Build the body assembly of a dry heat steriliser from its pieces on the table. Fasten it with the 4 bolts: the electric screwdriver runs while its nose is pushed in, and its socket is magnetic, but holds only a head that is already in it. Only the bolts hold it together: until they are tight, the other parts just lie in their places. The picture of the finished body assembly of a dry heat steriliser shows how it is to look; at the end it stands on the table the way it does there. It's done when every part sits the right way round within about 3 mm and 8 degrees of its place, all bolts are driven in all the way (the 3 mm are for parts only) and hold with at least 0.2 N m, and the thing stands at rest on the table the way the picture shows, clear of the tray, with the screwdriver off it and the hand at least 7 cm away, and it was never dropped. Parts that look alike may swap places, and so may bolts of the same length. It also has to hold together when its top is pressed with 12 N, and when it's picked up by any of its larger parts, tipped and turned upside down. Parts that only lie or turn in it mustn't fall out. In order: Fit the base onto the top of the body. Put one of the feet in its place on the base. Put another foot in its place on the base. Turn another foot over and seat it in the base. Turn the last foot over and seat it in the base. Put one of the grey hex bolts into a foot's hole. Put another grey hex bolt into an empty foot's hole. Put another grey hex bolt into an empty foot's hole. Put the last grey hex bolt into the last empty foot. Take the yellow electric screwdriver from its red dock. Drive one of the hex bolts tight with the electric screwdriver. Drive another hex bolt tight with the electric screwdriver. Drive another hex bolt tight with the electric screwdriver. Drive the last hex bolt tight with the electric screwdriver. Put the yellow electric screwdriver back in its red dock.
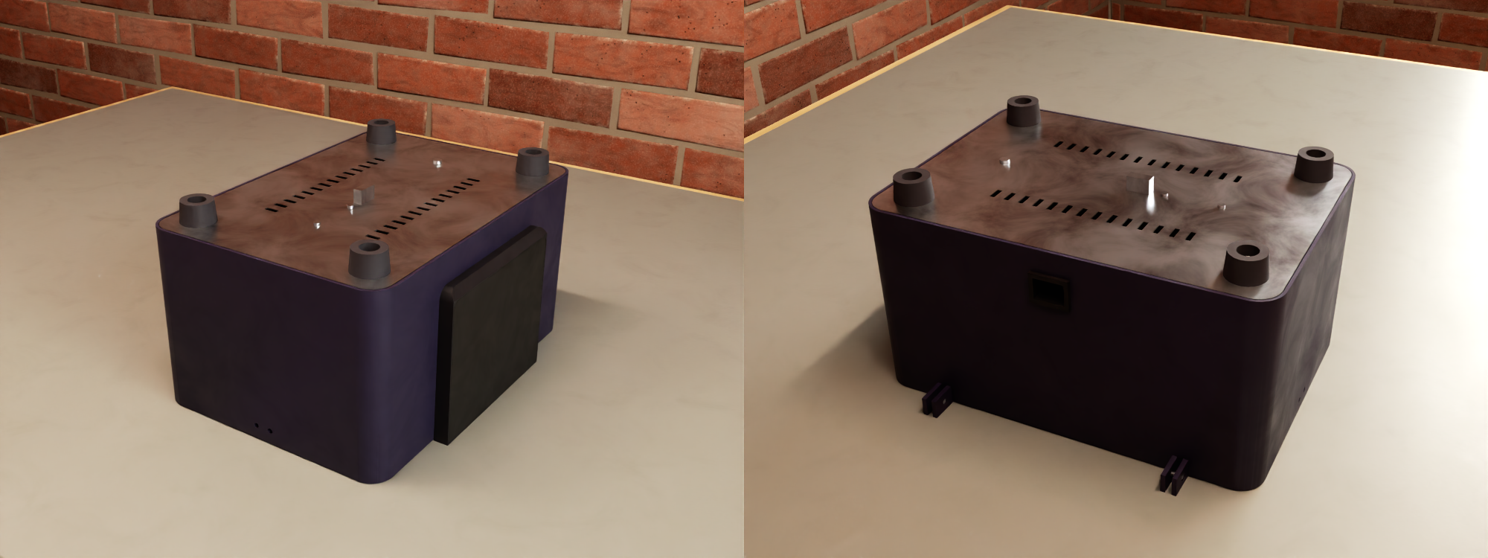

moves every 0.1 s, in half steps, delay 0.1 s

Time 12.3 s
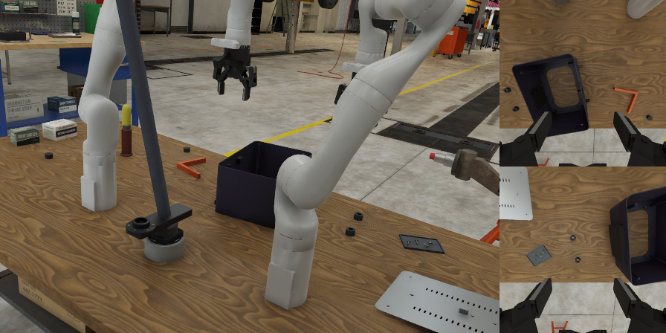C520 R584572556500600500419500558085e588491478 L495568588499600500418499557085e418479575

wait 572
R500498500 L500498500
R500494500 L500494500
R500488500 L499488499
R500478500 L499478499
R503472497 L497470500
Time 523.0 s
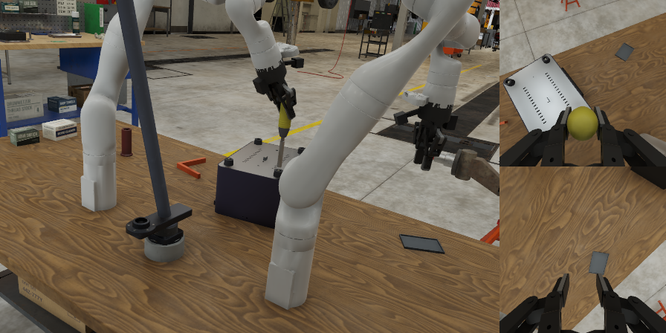C520 R619583518500600500495500600041e580486452 L534568551544586526551500414034e432481569

L500510500
L500510500
hold
L500502500
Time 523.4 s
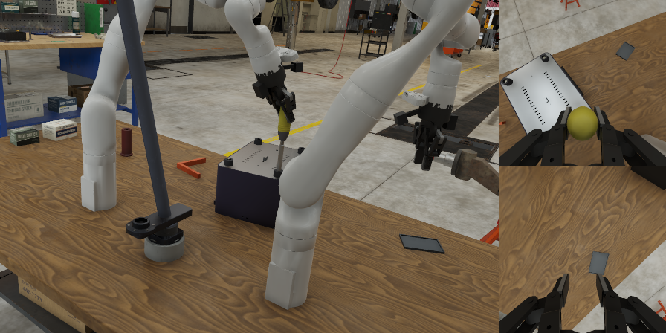C520 R619583518500600500495500600041e580486452 L534570551544586526551500414034e433482569

L500502500
hold
hold
L500504500
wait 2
L500506500
hold
L500508500
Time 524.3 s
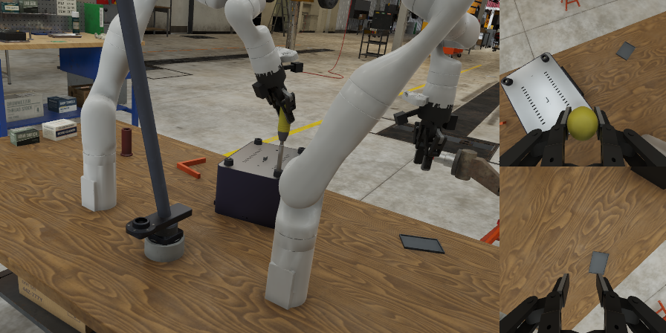C520 R619583518500600500495500600041e580486452 L534570551544586526551500414034e433482569

hold
L501508499
hold
hold
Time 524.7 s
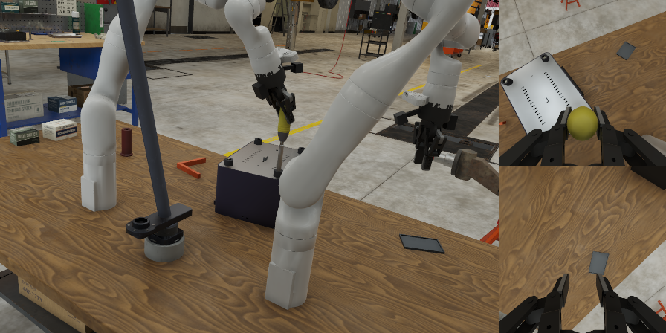C520 R619583518500600500495500600041e580486452 L534570551543586526551500414034e433482569

L500508497
L500510497
hold
L500508500
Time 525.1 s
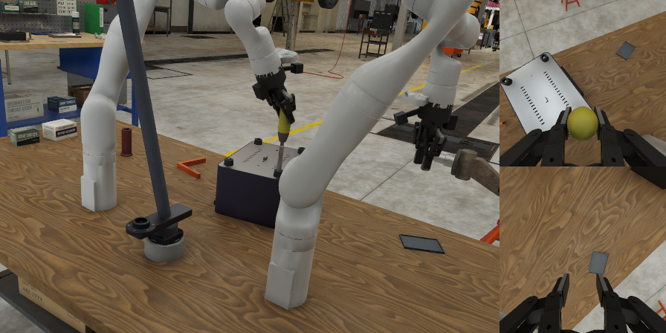C520 R619583518500600500495500600041e580486452 L534571551544586526551500414034e433482569

hold
hold
L501508499
hold
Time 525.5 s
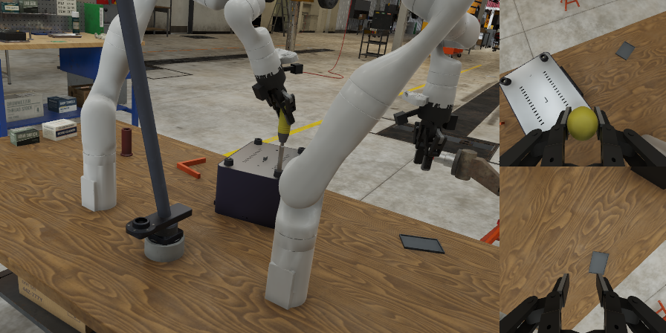C520 R619583518500600500495500600041e580486452 L534571551544586526551500414034e433482569

hold
L500508500
hold
hold
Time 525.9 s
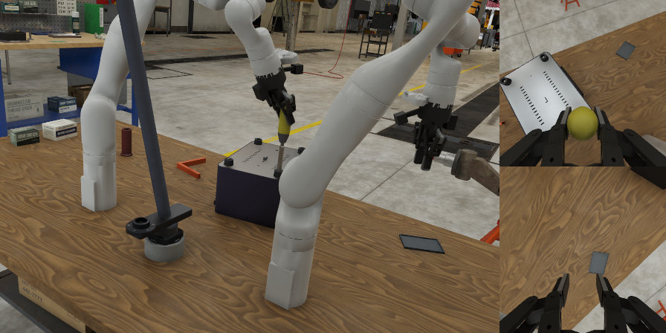C520 R619583518500600500495500600041e580486452 L534571551544586526551500414034e433482569

hold
L500508500
hold
L499508499
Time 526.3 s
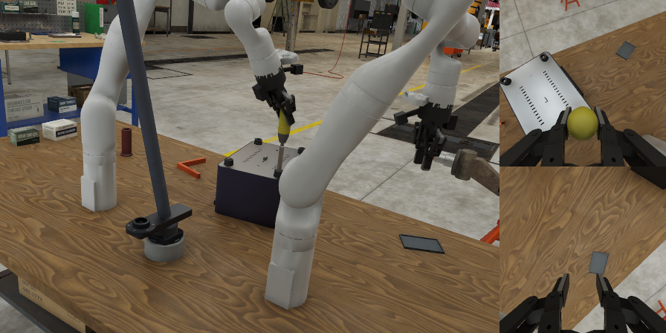C520 R619583518500600500495500600041e580486452 L534571551544586526551500414034e433482569

L500508500
L500508500
hold
L499510501
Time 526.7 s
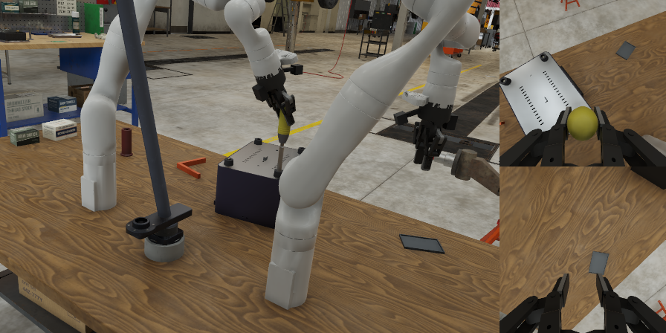C520 R619583518500600500495500600041e580486452 L534571551544586526551500414034e433482569

hold
hold
hold
L500508500
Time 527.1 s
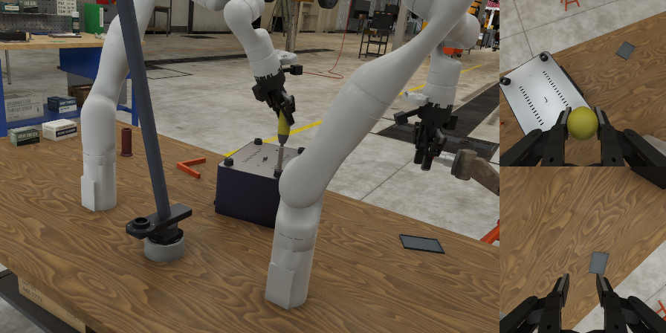C520 R619583518500600500495500600041e580486452 L534572551544586526551499414034e433482569

hold
hold
hold
hold
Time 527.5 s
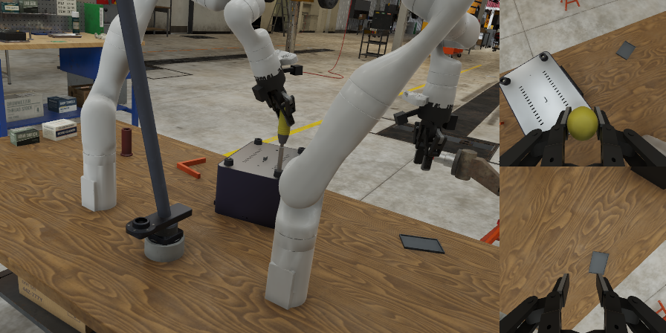C520 R619583518500600500495500600041e580486452 L534572551544586526551500414034e433482569

hold
hold
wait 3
L499508499
hold
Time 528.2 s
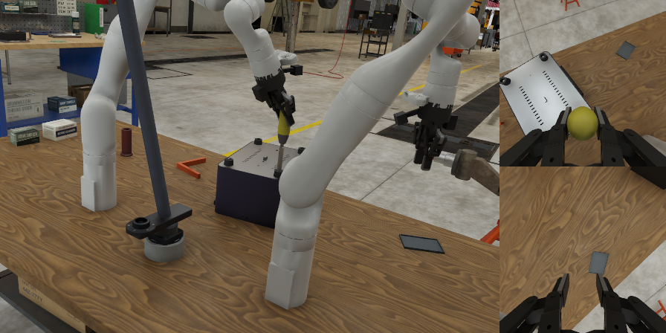C520 R619583518500600500495500600041e580486452 L534572551544586526551500414034e433482569

hold
L500508500
L499510501
hold
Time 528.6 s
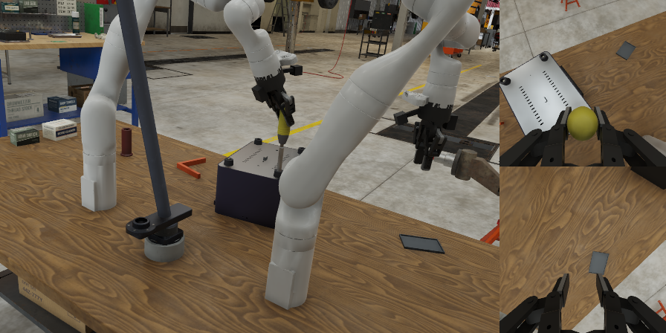C520 R619583518500600500495500600041e580486452 L534572551544586526551500414034e433482569

L499510501
hold
L500510500
hold
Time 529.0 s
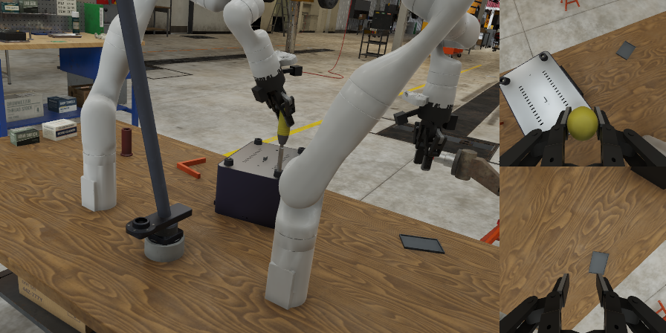C520 R619583518500600500495500600041e580486452 L534572551544586526551499414034e433482569

L500510500
L500510500
hold
L500510500
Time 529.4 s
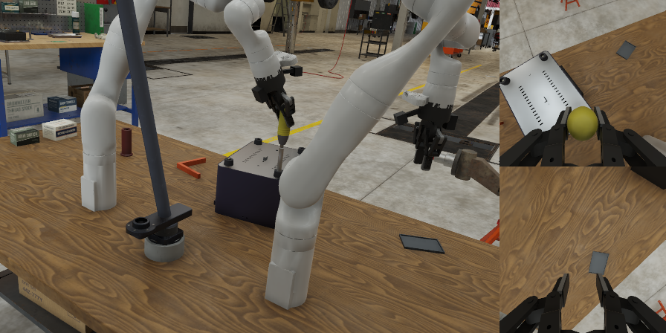C520 R619583518500600500495500600041e580486452 L534572551544586526551500414034e434482569

L501512501
hold
hold
L500510500
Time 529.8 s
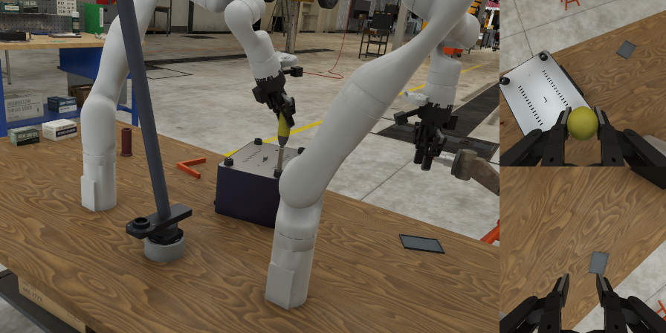C520 R619583518500600500495500600041e580486452 L534573551544586526551500414034e434482569

hold
L500512500
hold
hold
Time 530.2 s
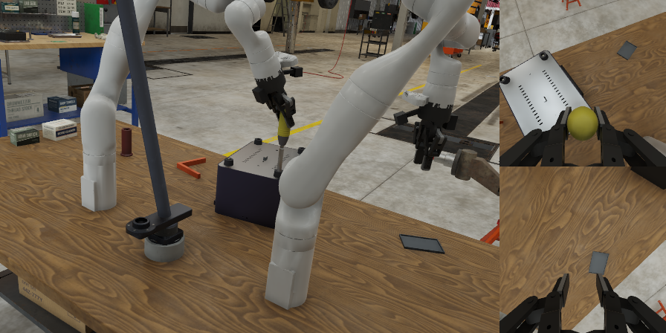C520 R619583518500600500495500600041e580486452 L534573551544586526552500415034e434482569

hold
hold
L500512500
hold
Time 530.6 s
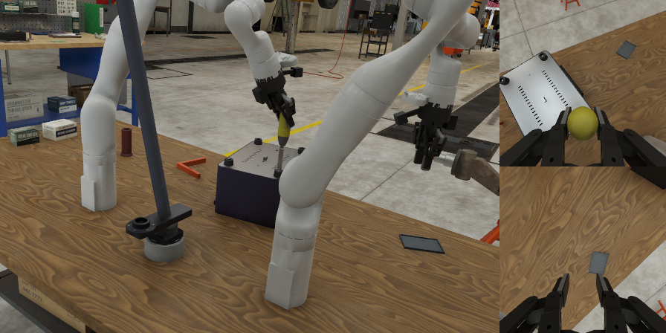C520 R619583518500600500495500600041e580486452 L534573551544586526551500414034e434482569

L500514500
hold
hold
hold
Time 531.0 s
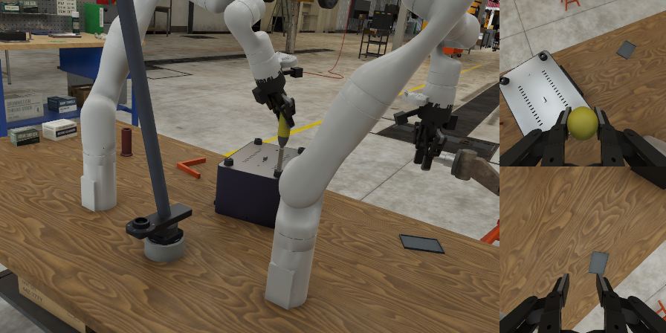C520 R619583518500600500495500600041e580486452 L534573551544586526551500414034e434482569

L499514501
L499516501
hold
hold
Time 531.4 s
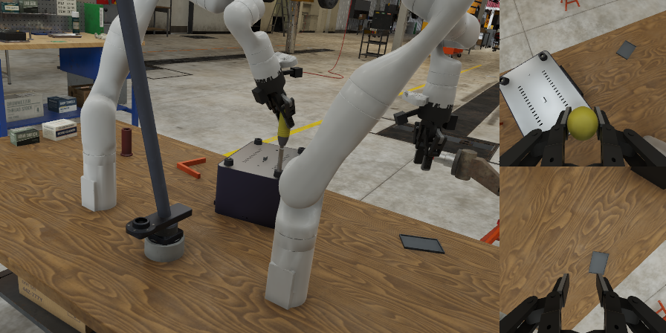C520 R619583518500600500495500600041e580486452 L534573551544586526551500414034e434482569

hold
hold
hold
hold
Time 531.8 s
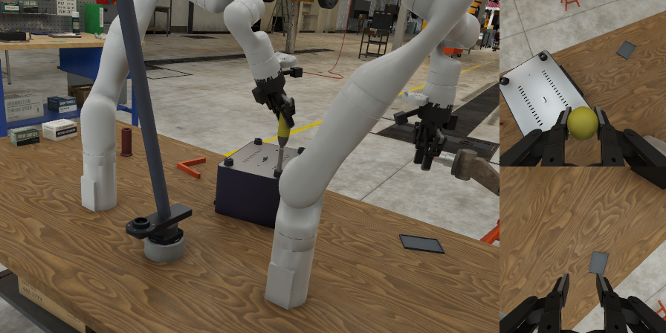C520 R619583518500600500495500600041e580486452 L534573551544586526551500414034e434482569

hold
hold
hold
hold
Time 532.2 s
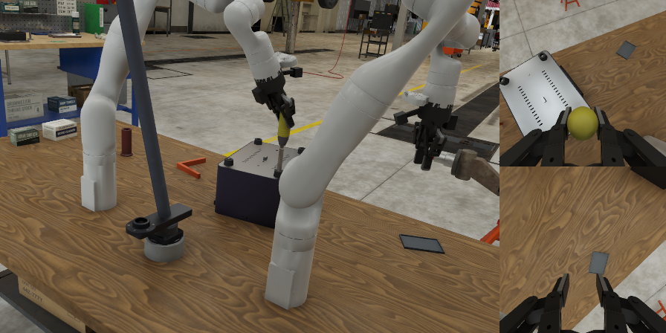C520 R619583518500600500495500600041e580486452 L534573551544586526551500414034e434482569

hold
hold
hold
hold
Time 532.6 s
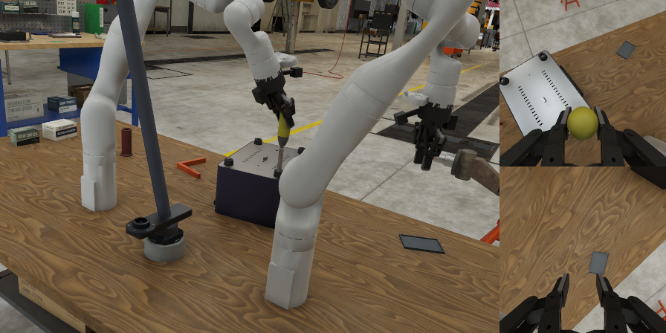C520 R619583518500600500495500600041e580486452 L534573551544586526551500414034e434482569

hold
hold
hold
hold
